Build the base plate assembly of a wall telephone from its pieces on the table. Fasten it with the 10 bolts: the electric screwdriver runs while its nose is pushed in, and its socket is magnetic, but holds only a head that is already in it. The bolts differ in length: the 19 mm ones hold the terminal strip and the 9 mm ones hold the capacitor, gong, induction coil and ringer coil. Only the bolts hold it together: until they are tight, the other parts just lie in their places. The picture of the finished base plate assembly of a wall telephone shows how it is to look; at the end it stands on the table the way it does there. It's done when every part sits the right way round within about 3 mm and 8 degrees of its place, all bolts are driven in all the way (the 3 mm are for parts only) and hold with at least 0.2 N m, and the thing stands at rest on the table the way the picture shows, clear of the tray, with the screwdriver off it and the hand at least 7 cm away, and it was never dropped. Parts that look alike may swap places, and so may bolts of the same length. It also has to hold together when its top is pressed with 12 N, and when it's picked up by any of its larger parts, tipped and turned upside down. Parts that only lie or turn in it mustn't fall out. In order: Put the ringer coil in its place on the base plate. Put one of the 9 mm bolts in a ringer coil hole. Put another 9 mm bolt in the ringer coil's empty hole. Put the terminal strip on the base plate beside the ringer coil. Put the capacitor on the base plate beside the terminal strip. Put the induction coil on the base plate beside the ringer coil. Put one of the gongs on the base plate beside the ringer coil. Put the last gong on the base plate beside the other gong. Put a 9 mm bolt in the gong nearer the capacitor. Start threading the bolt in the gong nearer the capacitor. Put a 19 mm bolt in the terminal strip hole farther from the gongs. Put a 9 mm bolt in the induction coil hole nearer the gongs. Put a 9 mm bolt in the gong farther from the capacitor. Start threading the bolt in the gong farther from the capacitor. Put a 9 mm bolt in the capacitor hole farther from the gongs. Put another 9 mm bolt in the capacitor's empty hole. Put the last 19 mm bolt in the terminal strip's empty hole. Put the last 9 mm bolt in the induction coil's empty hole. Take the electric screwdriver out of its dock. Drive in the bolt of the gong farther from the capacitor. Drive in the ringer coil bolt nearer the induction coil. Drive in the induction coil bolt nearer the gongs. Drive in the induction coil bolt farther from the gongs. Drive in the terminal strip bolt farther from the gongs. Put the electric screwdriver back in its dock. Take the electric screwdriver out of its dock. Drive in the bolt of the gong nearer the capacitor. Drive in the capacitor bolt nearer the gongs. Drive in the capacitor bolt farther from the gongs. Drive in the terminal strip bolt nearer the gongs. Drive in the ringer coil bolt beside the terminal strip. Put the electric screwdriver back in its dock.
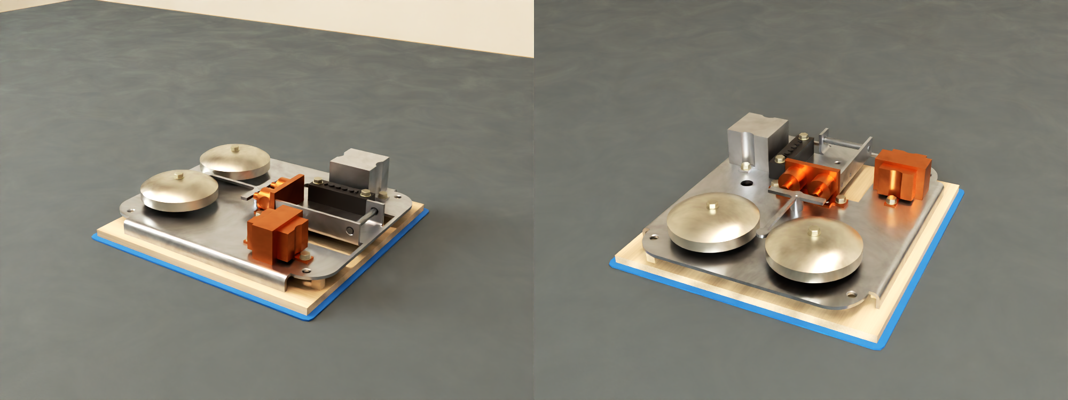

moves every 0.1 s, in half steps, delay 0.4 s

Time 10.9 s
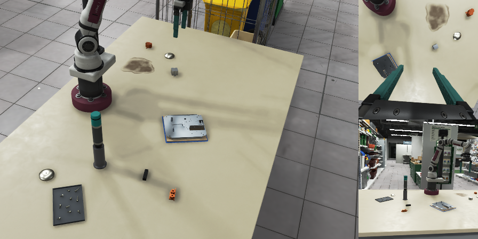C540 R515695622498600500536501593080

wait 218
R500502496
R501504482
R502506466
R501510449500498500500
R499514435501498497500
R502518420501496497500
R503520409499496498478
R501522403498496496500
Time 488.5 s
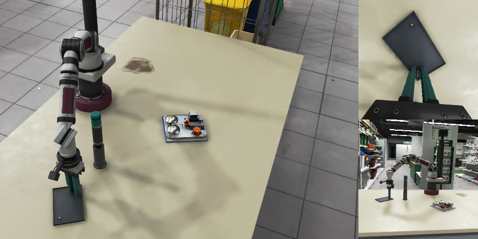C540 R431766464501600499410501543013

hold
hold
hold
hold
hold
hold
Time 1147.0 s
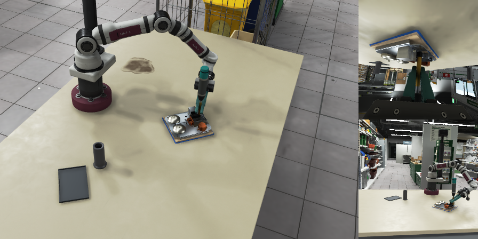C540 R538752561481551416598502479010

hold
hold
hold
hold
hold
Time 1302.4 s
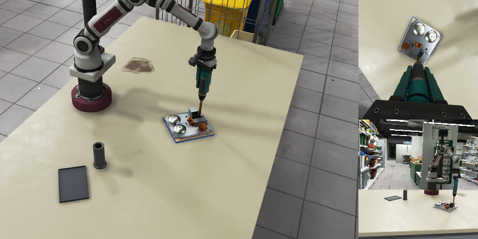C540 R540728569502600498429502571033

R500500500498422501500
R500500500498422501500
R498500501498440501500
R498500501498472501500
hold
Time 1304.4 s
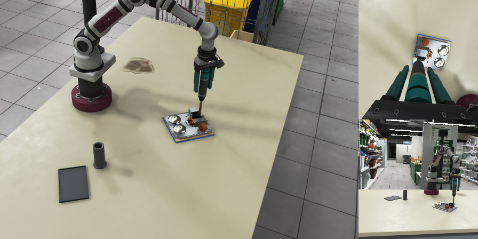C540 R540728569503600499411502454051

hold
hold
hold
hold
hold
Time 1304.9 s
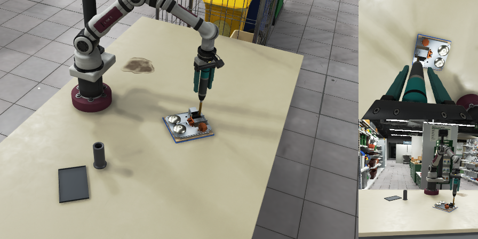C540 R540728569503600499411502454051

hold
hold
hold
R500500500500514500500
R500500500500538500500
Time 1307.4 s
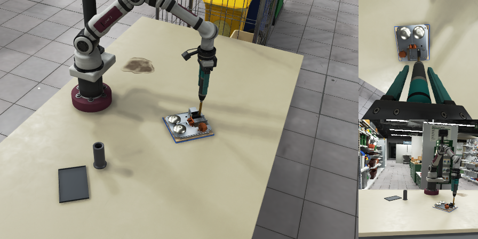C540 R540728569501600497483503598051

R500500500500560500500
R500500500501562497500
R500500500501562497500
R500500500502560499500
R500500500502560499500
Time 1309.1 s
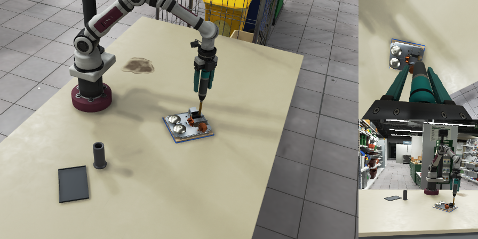C540 R540728569499600498589501546051

R500500500500500500509
R500500500500500500497
hold
hold
R500500500500500500497
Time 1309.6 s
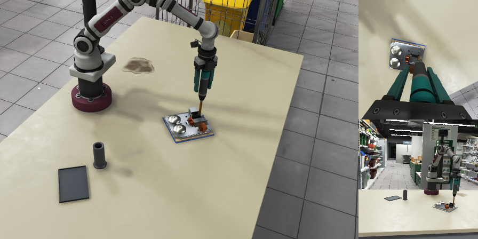C540 R540728568499600498589501546048

hold
R500500500500500500497
hold
R500500500500500500497
hold
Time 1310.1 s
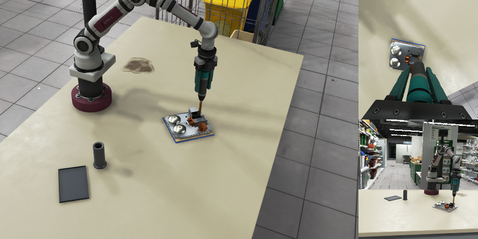C540 R540728568499600498589501546042

R500500500500500500497
hold
R500500500500500500497
hold
hold
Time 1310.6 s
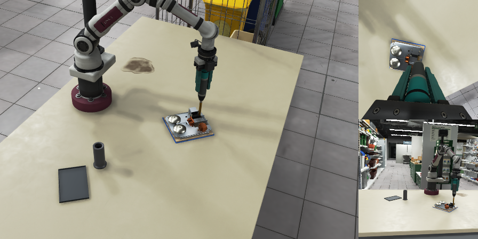C540 R540728569499600498589501546034

R498500501500500500496
R498500501500500500509
R500500500
hold
R500500500500500500500
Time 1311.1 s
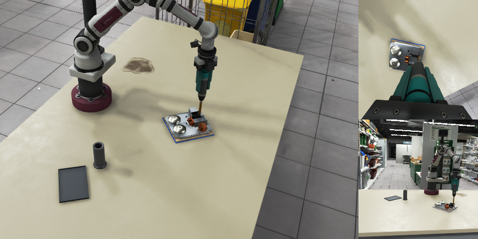C540 R540728569500600498589501546033

hold
hold
hold
hold
hold
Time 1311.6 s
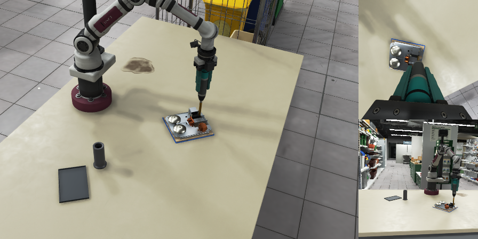C540 R540728569500600498589501546033

hold
hold
hold
hold
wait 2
R500500500500482500500
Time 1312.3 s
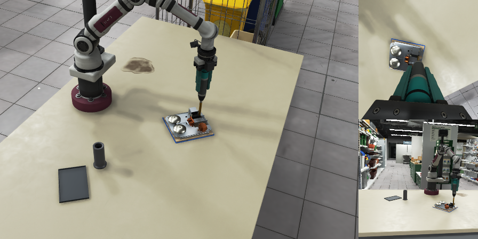C540 R540728569500600498589501546033

R500500500500450500500
R500500500498430501500
R500500500499424503500
R500500500499422503500
R498500501498422501500
R498500501498422501500
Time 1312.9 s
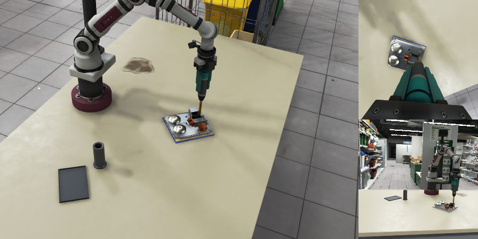C540 R540728569501600498579501561033

R500500500499422503500
R500500500497422503500
R497500499496422502500
R499500498498422501500
R499500498499424503500
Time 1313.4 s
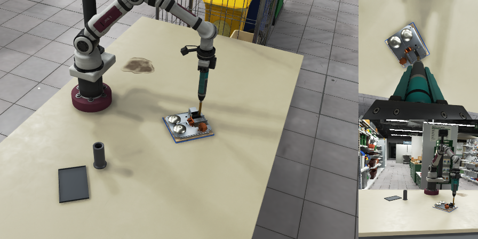C540 R540728569502600498516502599033

R500500500496424502500
R500500500496422502500
R500500500498422501500
R500500500498422501500
R500500500498422501500
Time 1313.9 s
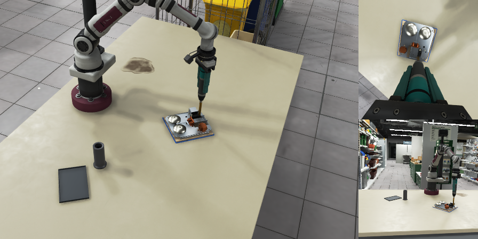C540 R540728569502600498445502584033

R499500498498422501500
R499500498498422501500
R499500498499422503500
R500500500497422503500
R498500501498440501500
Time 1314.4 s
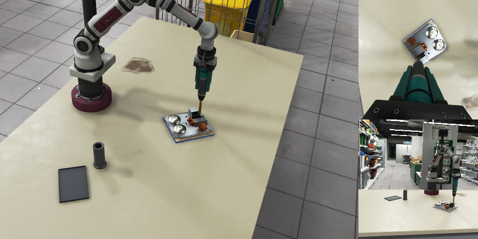C540 R540728569502600498403503524033

R497500499498472501500
hold
R500498500
hold
hold
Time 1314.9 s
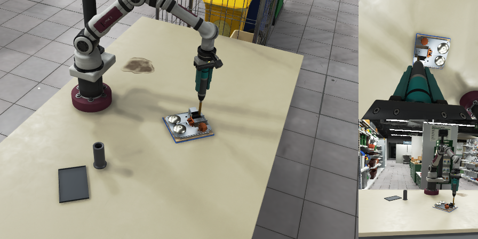C540 R539728569503600499410502456033

R500500500500500500518
hold
hold
hold
hold
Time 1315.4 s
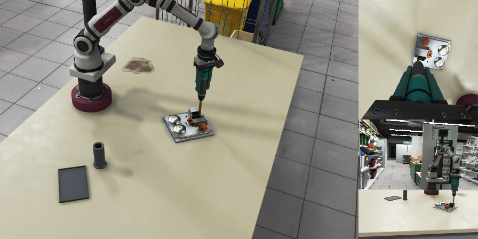C540 R539728569502600499411502453033

hold
hold
hold
hold
hold
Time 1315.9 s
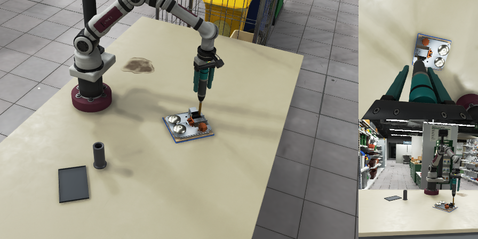C540 R539728569502600499412502453051

hold
hold
hold
hold
hold
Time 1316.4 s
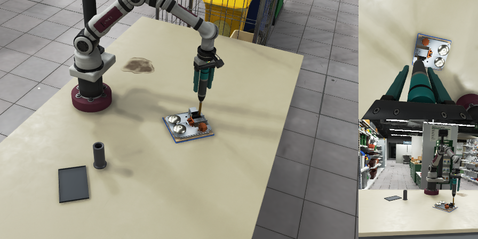C540 R539728569502600499412502453051

hold
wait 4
R500500500500514500500
R500500500502538499500
R500500500502554499500
R500500500499560498500
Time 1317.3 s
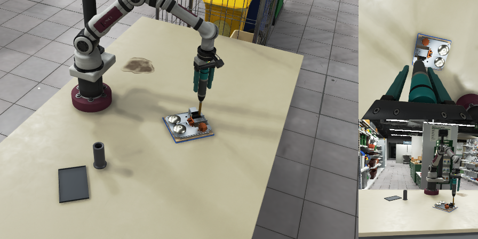C540 R539728569502600499411502453051

R500500500499560498500
R500500500502560499500
R502500499502560499500
R502500499500560500500
R500500500500558500500
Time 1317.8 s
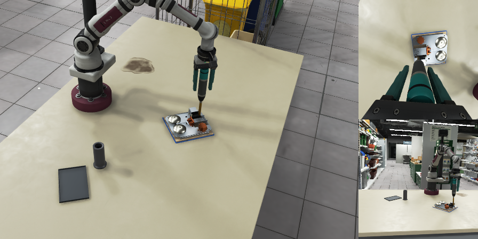C540 R540728569503600498401503488051

R500500500501558497500
R500500500501560497500
R500500500502560499500
R500500500500560500500
R500500500500560500500
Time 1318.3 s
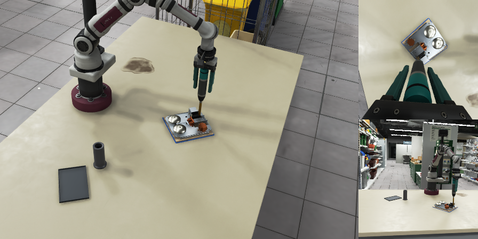C540 R540728569502600498410503544051

R500500500502558499500
R500500500502558499500
R500500500501560497500
R500500500499560498500
R500500500500560500500
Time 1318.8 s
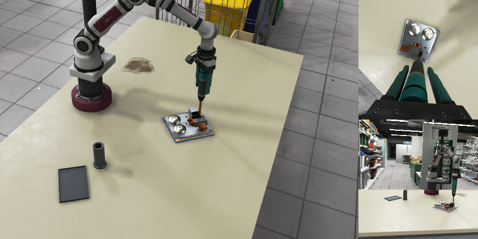C540 R540728569502600497449504586051

R500500500502560499500
R500500500502560499500
R500500500502560499500
R500500500501558497500
R500500500501558497500
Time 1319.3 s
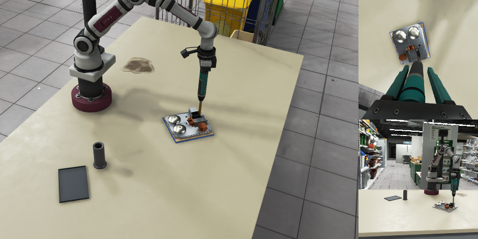C540 R540728569501600496504504600051

R498500501502560499500
R498500501500560500500
R500500500500560500500
R502500499502546499500
R500500500502522499500
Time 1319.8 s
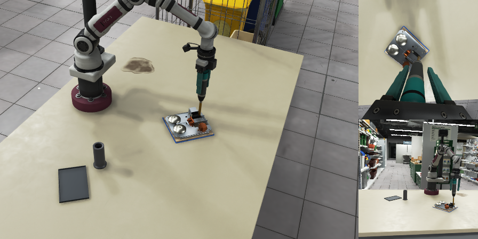C540 R540728569501600497557502582051

hold
R500500500
hold
hold
hold
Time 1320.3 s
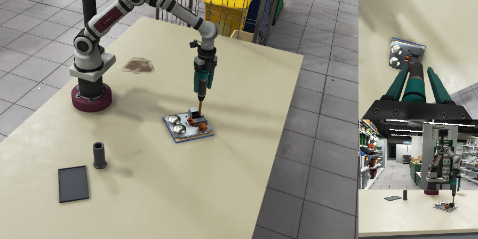C540 R539728569500600498587501549051

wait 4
R500500500500500500497
R500500500500500500496
R500500500500500500509
hold
hold
hold
R500500500500500500497
hold
hold
R500500500500500500497
hold
R500498500500500500497
hold
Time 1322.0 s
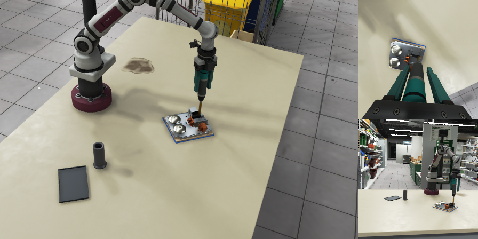C540 R539728569500600498587501549047

R500500500500500500497
hold
R500500500500500500497
hold
R500500500500500500497
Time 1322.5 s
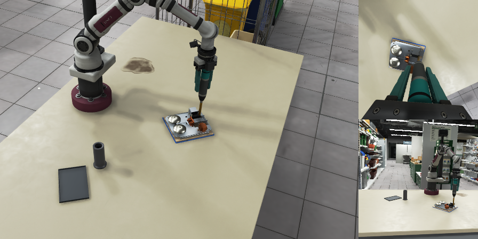C540 R539728569500600498587501549041

hold
hold
hold
hold
hold
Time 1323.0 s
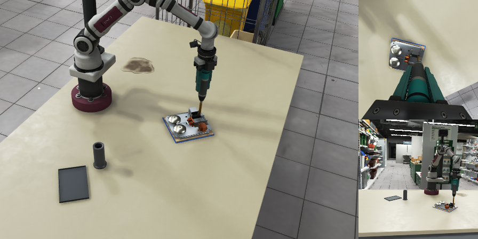C540 R540728569500600498587501549033

hold
R500500500500500500500
hold
hold
hold
hold
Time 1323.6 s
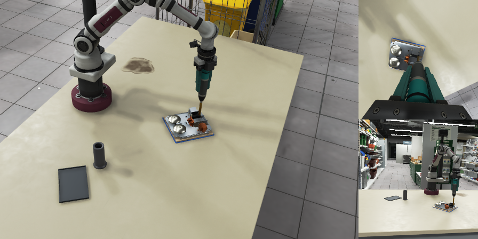C540 R539728569500600498587501549033

hold
hold
hold
hold
hold
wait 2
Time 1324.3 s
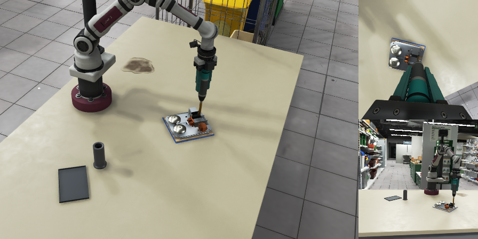C540 R539728569500600498587501549033

hold
hold
R500500500500482500500
R500500500498450501500
R500500500498430501500
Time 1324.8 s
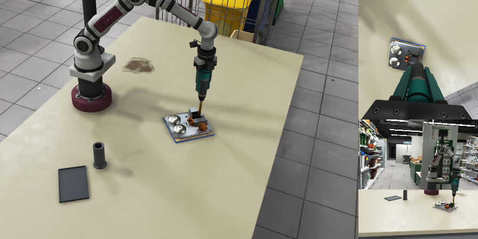C540 R539728569500600498587501549033

R500500500498424501500
R500500500498422501500
R500500500498422501500
R500500500499424503500
R500500500499424503500
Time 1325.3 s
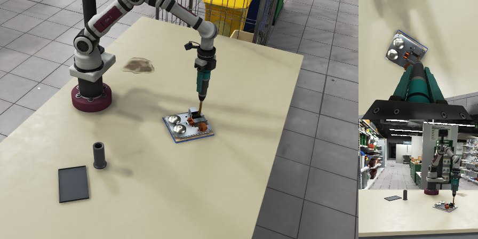C540 R540728569501600498561501579033

R500498500498424501500
R500498500498424501500
R500498500498422501500
R500502500498422501500
R500500500496424502500
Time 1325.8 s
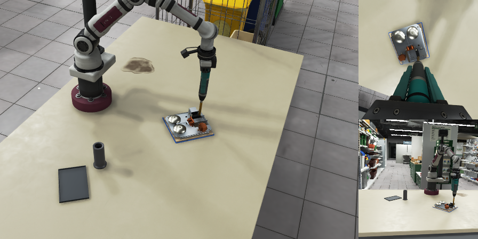C540 R540728569501600498499502600033

R500500500496424502500
R500500500498422501500
R500500500498422501500
R500502500496424502500
R498502501496424502500
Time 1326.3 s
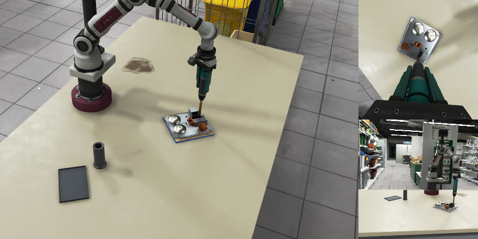C540 R540728569502600498427502568033

R497500499498422501500
R499500498498424501500
R500500500496424502500
R498502501496440502500
R498500501498472501500
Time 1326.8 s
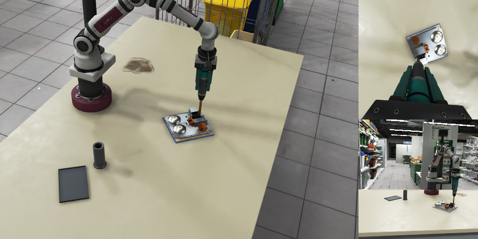C540 R540728569502600499400502501033

hold
hold
hold
R500500500500500500518
hold
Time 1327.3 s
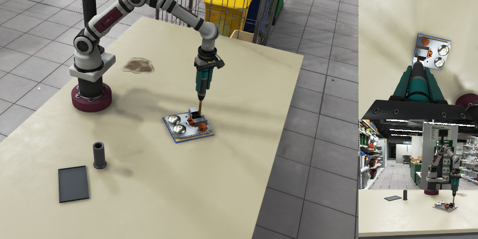C540 R540728569502600500412502453033

hold
hold
hold
hold
hold
hold
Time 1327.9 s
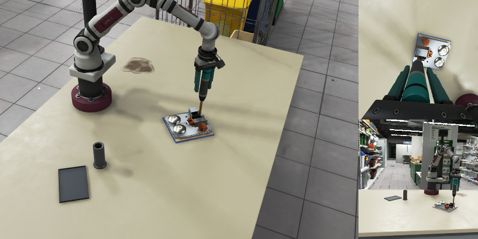C540 R540728569502600500412501453051

hold
hold
hold
hold
hold
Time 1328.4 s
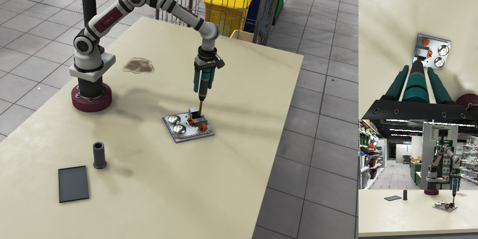C540 R540728569502600500412501453051

hold
hold
hold
hold
hold
hold
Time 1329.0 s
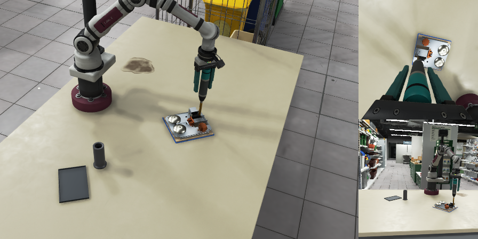C540 R540728569502600500412501453051

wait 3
R499500498497500499500
hold
hold
R500500500
hold
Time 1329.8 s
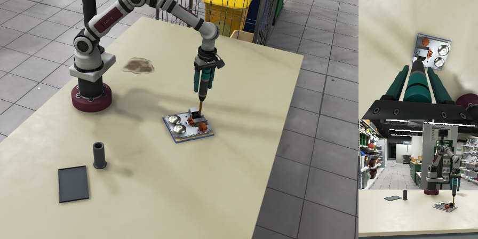C540 R540728569502600499412501453051

hold
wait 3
R500498500499512498500
R500498500499536498500
R498500501500550500500
R499502503500554500500
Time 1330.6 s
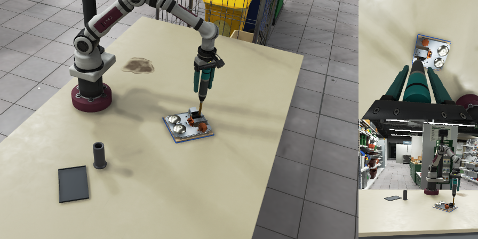C540 R540728569502600498412501453051

R501500502502556499500
R501500502502556499500
R501500502500554500500
R500500500500554500500
R500500500501554497500
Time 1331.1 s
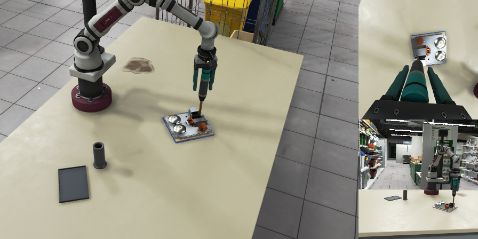C540 R540728569502600497401502490051

R500500500501554497500
R498500501500554500500
R500500500500554500500
R500500500502556499500
R498500501502556499500
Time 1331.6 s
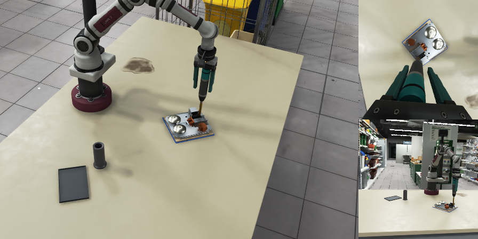C540 R540728569502600497409503542051

R498500501500554500500
R500500500500554500500
R500500500501554497500
R500500500501554497500
R500500500502556499500
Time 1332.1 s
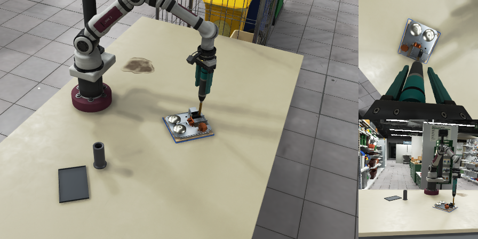C540 R540728569501600497443503582051

R502500499502554499500
R500500500500554500500
R500500500500554500500
R501500502502554499500
R500500500501556497500
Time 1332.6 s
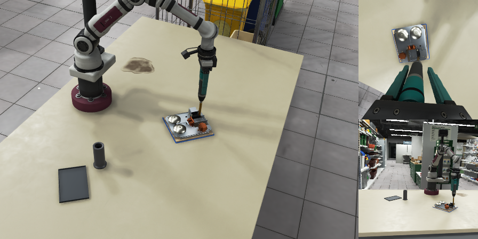C540 R540728569500600497492503600051

R500500500499556498500
R500500500500554500500
R500500500502554499500
R500500500502554499500
R500500500502554499500
